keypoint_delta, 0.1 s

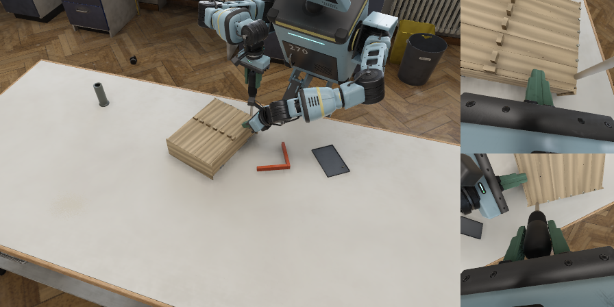R 70 846 1098, 0 100 0, -80 0 60, 36. L 42 994 1022, -57 71 42, 60 0 80, 0. Base. Camera 1107, -1 75 66, 100 2 0

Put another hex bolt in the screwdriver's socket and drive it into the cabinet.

R499505499473499523530500480 L500500500502500504497500496 B500500500
